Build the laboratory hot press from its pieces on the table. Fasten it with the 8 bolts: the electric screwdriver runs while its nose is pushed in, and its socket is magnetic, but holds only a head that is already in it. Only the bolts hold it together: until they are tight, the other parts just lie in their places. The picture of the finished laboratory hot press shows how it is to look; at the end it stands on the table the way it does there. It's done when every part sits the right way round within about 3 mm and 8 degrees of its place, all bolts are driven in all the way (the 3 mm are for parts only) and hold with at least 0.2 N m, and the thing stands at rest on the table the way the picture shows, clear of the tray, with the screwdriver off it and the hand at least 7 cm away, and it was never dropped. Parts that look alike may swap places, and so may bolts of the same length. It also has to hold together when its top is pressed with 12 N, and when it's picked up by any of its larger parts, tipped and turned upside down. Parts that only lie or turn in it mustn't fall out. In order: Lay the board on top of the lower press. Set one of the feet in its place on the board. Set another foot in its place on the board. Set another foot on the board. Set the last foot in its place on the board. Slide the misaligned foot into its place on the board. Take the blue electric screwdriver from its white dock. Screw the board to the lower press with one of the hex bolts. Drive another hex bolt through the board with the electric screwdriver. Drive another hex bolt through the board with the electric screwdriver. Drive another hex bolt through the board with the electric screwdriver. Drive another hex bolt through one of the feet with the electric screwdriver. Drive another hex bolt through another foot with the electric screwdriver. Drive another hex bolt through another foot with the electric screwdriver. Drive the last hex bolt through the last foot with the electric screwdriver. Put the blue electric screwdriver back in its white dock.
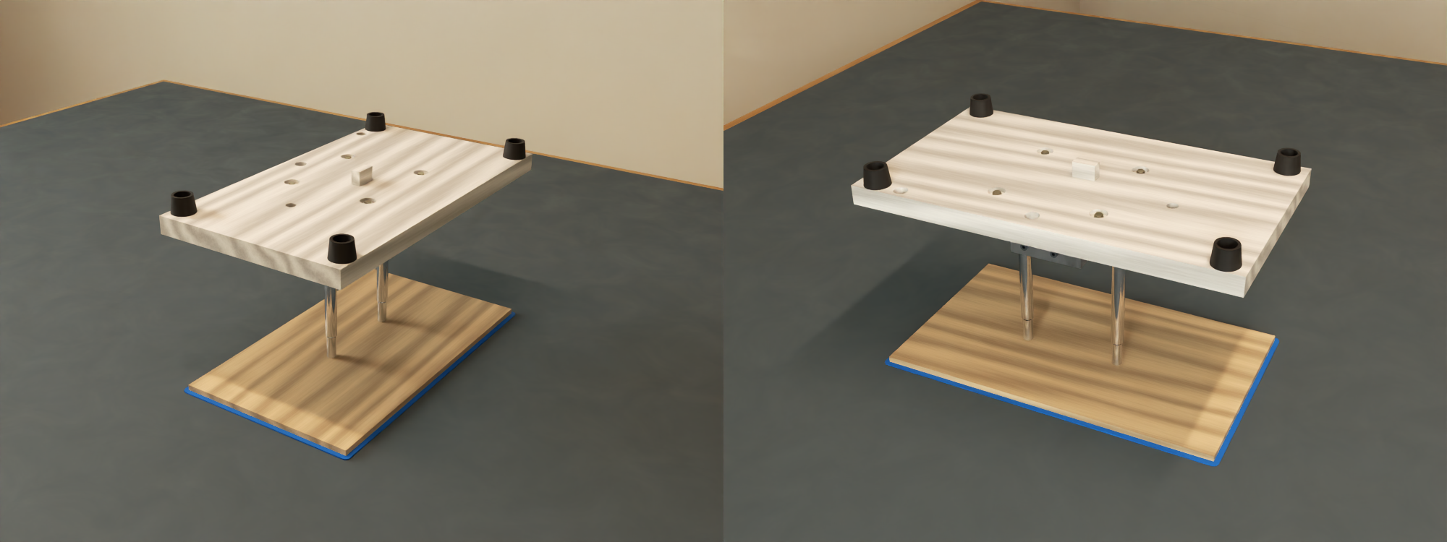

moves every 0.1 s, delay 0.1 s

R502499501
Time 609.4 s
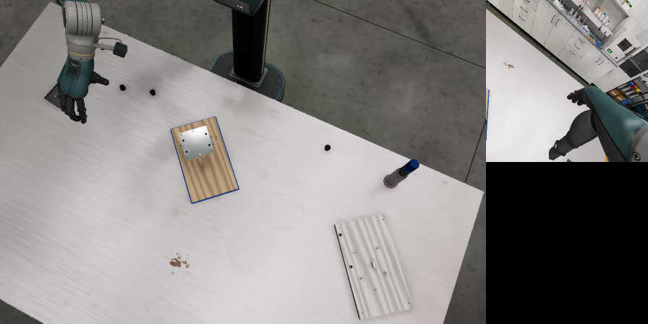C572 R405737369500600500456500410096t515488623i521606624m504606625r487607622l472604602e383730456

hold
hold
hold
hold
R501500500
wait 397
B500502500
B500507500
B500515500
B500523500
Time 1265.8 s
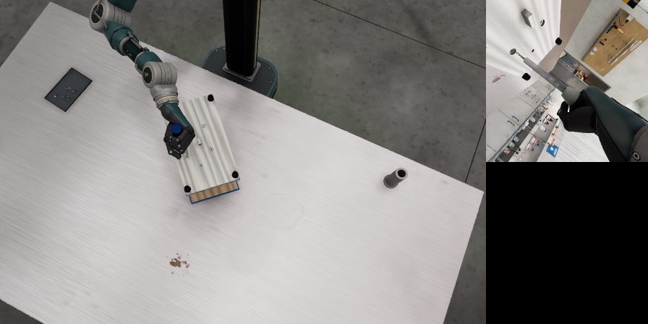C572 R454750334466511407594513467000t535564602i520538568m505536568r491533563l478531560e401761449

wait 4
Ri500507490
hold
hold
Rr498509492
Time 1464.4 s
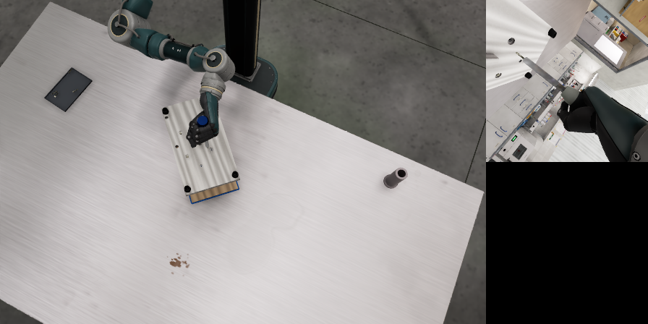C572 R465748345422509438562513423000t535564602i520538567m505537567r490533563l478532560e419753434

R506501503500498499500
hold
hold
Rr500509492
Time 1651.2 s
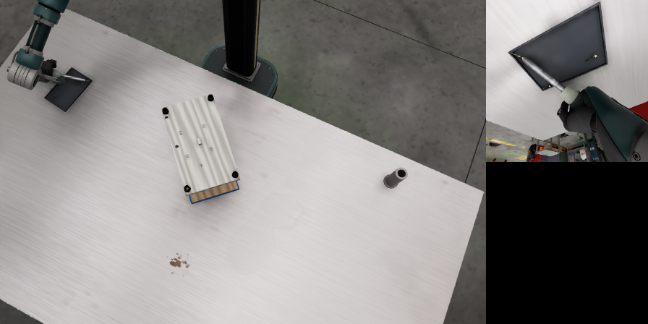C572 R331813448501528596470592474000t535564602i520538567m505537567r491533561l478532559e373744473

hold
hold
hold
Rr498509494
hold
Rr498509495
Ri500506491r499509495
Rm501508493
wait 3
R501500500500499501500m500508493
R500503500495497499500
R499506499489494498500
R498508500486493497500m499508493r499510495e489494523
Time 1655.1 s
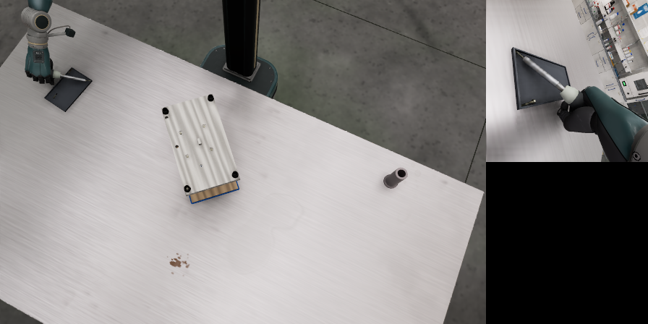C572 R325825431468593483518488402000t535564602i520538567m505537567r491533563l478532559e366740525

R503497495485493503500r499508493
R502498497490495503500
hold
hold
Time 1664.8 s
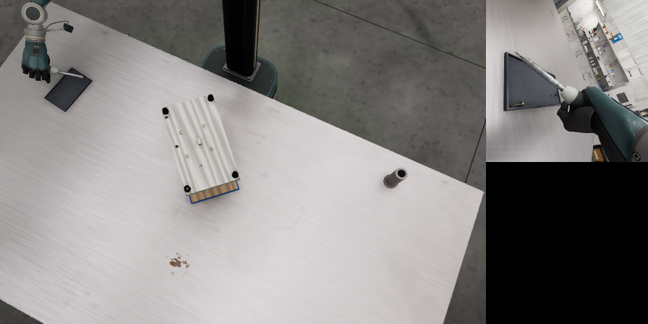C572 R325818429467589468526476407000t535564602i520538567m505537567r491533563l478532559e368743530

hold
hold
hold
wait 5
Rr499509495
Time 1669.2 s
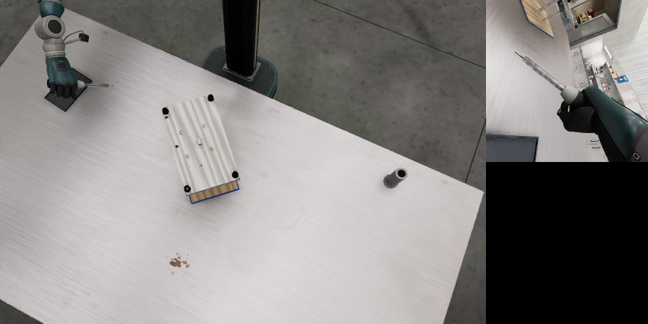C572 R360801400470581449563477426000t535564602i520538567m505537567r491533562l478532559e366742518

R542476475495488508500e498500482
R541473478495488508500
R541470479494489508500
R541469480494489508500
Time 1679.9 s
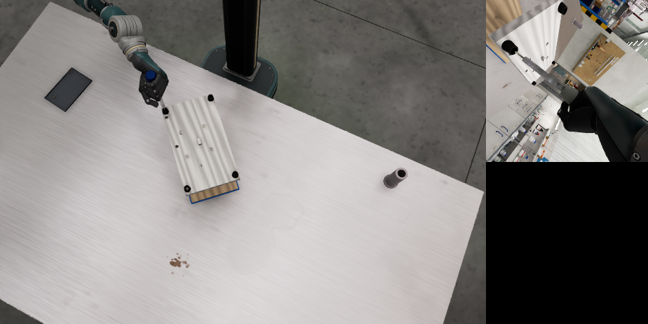C572 R438747369481510402598513483000t535564602i520538567m506537567r490533562l478532559e373754482

R501503500
R502503501
hold
R502500501
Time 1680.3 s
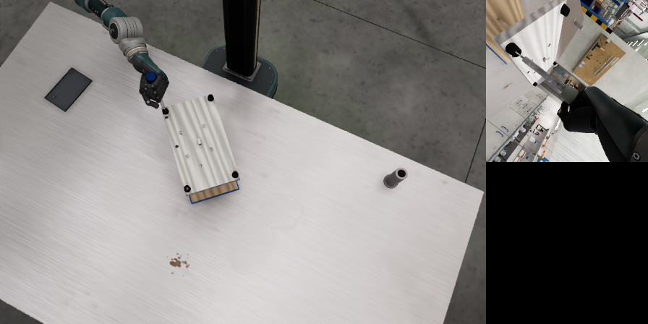C572 R437748369481510402598513483000t535564602i520538567m506537567r491533562l478532559e373754482

hold
Rl500508489
hold
Rm500508494
hold
Rr499510496
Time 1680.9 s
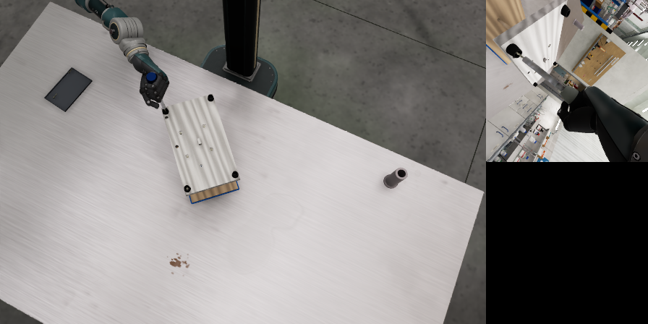C572 R438748369481510402598513483000t535564602i520538567m506537567r491533562l478532559e373754482

hold
hold
hold
Rm500507493
hold
Rr499509495
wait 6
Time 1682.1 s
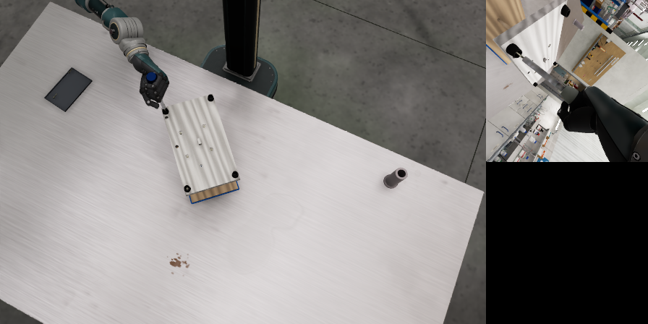C572 R438748369481510402598513483000t535564602i520538567m506537567r491533562l478532559e373754482

hold
Rm499507493
hold
hold
hold
hold
Rr498509495
hold
hold
hold
Rm500508493
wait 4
Rr499510496
hold
hold
Rm500508493l501508489
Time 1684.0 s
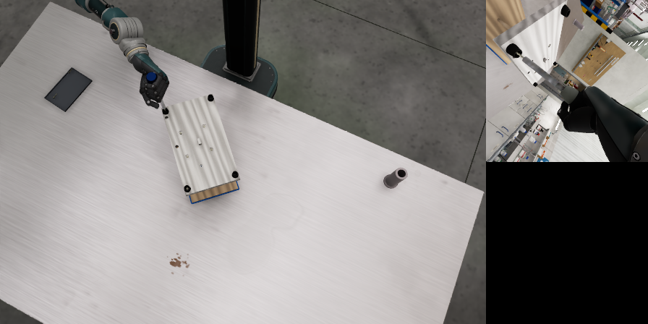C572 R438748369481510402598513483000t535564602i520538567m505537567r491533562l478532559e373754482

hold
hold
hold
Rr499509495
Ri501506489
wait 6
Rl500508490
Ri500506490
hold
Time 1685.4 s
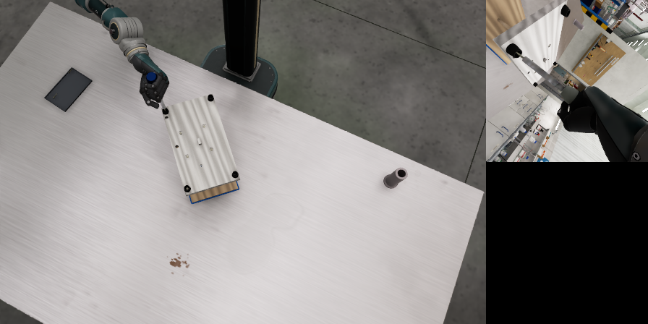C572 R438748369481510402598513483000t535564602i520538567m505537567r491533562l478532559e373754482

hold
hold
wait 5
R502500501
hold
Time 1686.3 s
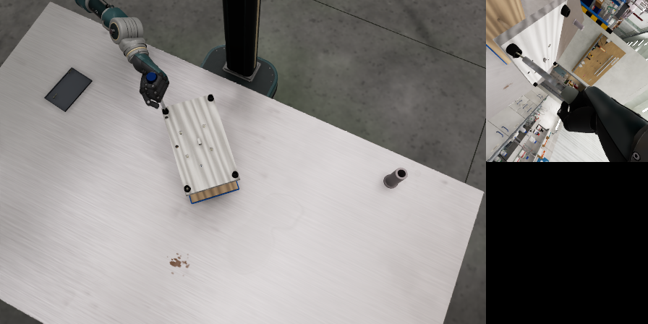C572 R438748369481510402598513483000t535564602i520538567m505537567r491533562l478532559e373754482

R502501501m501508493
hold
R501501501
R501501501
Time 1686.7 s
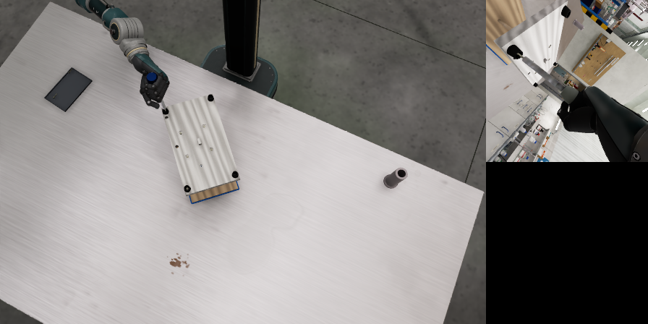C572 R438749369481510402598513483000t535564602i520538567m506537567r491533562l478532559e373755482

hold
R502501500m499508493
R502502500
R502499501
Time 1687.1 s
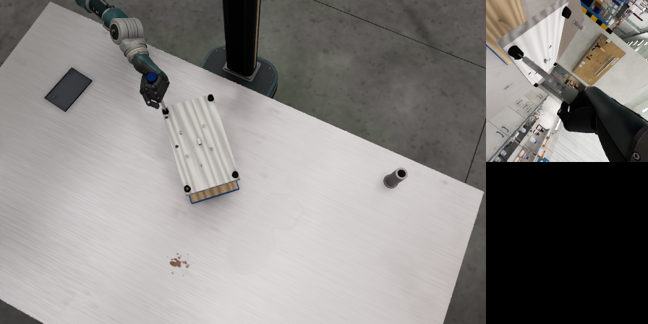C572 R438749369481510402598513483000t535564602i520538567m506537567r491533562l478532559e373755482

R501499500
hold
hold
R502499501
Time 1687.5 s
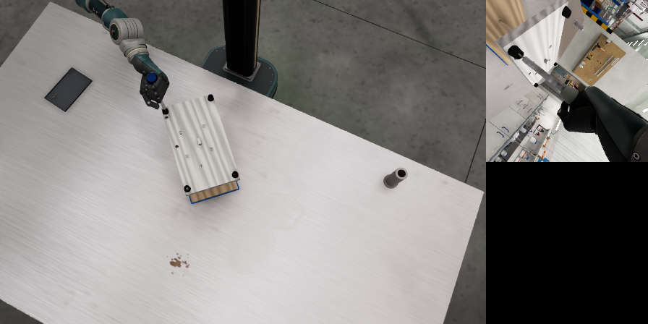C572 R437749369481511402598513483000t535564602i520538567m505537567r491533562l478532559e373755482

hold
hold
Rl501508489
hold
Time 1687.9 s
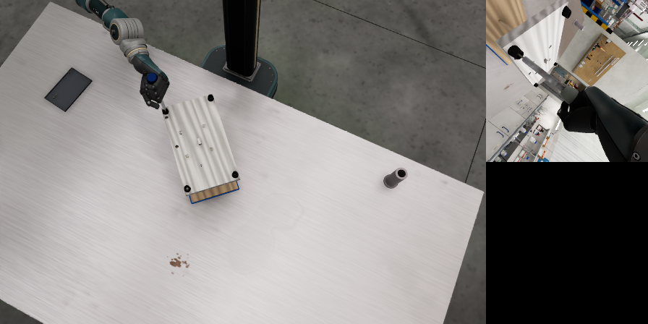C572 R438749369481510402598513483000t535564602i520538567m505537567r491533562l478532559e373755482

hold
hold
hold
hold
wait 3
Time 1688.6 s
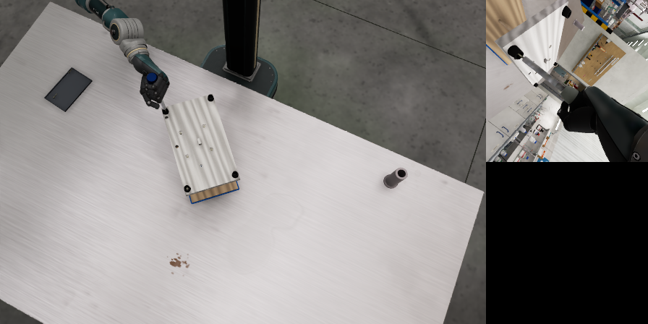C572 R438749369481510402598513483000t535564602i520538567m505537567r491533562l478532559e373755482

hold
hold
Rr499510496
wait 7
Rl500508490
hold
hold
hold
hold
Rr498509495
hold
hold
Rl500508489
hold
hold
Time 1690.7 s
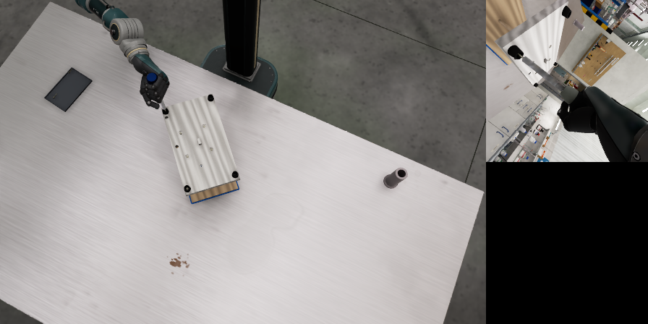C572 R438749369481510402598513483000t535564602i520538567m505537567r490533562l478532559e373755482

Rr499509495
Ri501506491
hold
hold
Rl501508489
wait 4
Ri500506490
Rm501507493
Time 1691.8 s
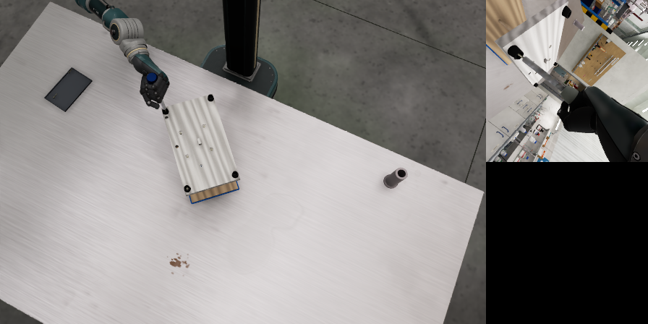C572 R438749369481510402598513483000t535564602i520538567m506537567r490533562l478532559e373755482

hold
Rr499510495
hold
hold
Rm499508493
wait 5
Rr499510496
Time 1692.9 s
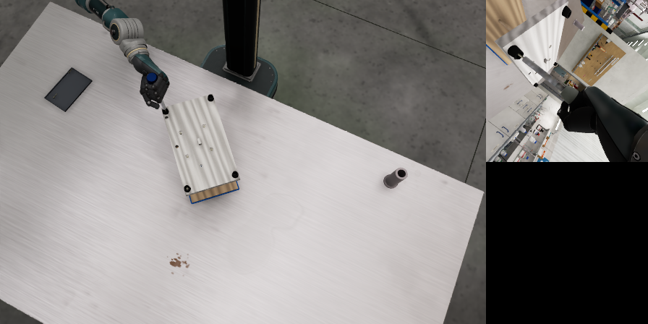C572 R438749369481510402598513483000t535564602i520538567m505537567r491533562l478532559e373755482

R502499500
R502498500
R502497500
R502497500
hold
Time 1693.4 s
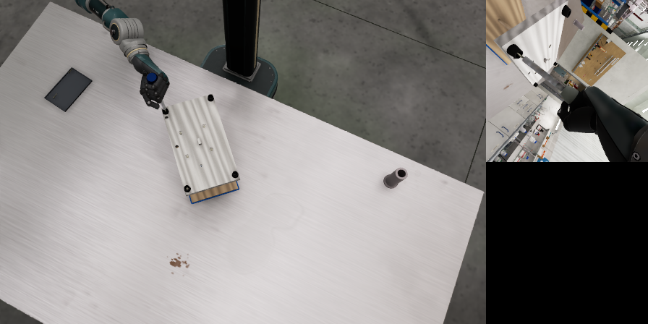C572 R438749369481510402598513483000t535564602i520538567m505537567r491533562l478532559e373754482

hold
R501500501r499509495l500508490
R501501501
hold
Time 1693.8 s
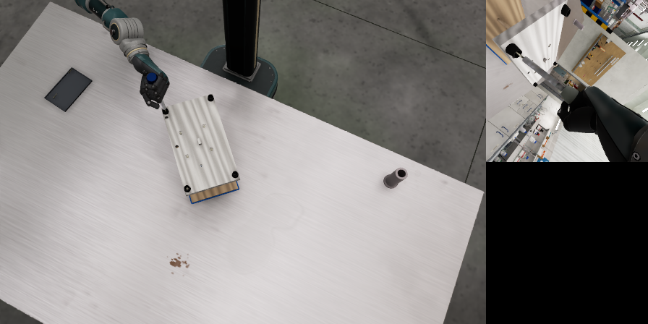C572 R438749369481510402598513483000t535564602i520538567m505537567r491533562l478532559e373754482

R502501500
R502501500
R501501501
R501501501
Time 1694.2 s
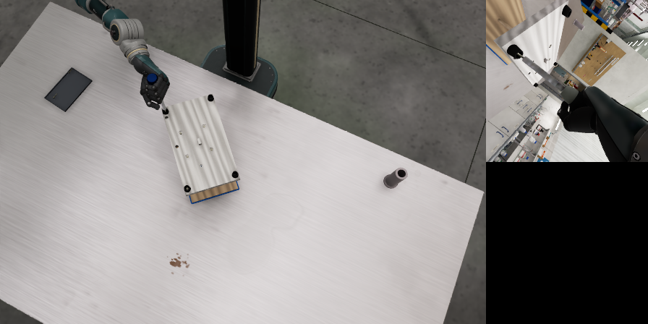C572 R438749369481510402598513483000t535564602i520538567m505537567r491533562l478532559e374755482

R501502501
R501499500
hold
R502499501
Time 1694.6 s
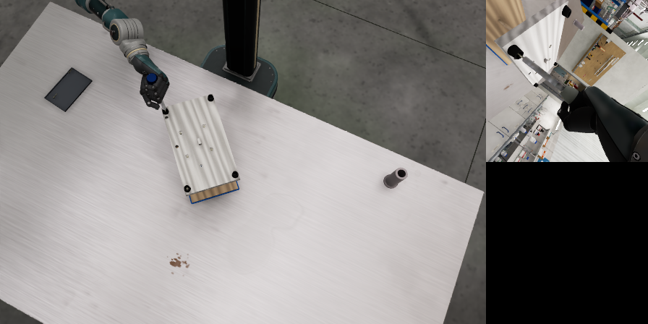C572 R437749369481511402598513483000t535564602i520538567m505537567r491533562l478532559e373754482

Rl500508489
R502499501r498509495
hold
hold
hold
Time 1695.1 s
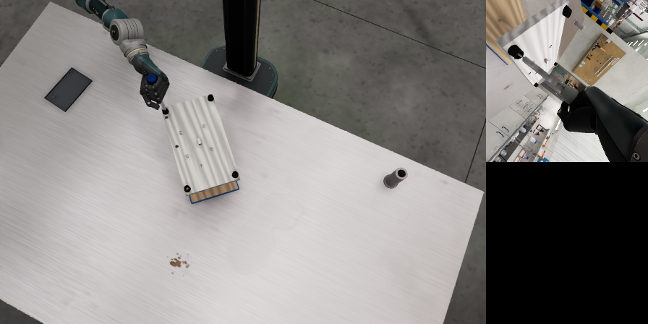C572 R438749369481510402598513483000t535564602i520538567m505537567r490533562l478532559e373755482

hold
hold
Rl501508489
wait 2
Rr499510496
hold
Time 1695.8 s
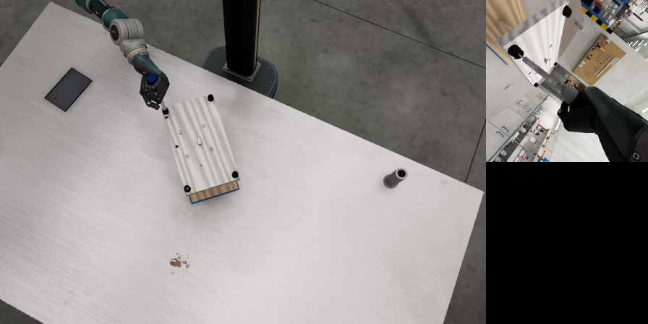C572 R438749369481510402598513483000t535564602i520538567m505537567r491533562l478532559e373755482

hold
hold
hold
hold
Rm500507493
Rr499509495
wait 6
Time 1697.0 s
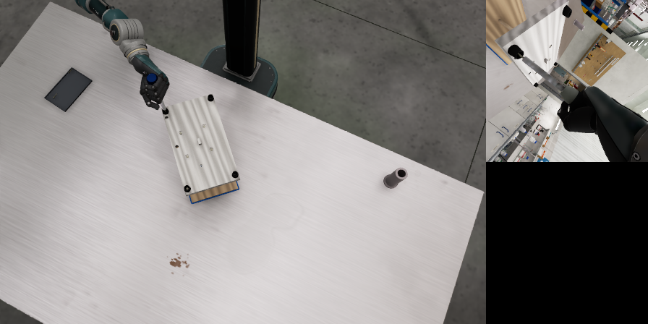C572 R438749369481510402598513483000t535564602i520538567m505537567r491533562l478532559e373755482

hold
hold
hold
hold
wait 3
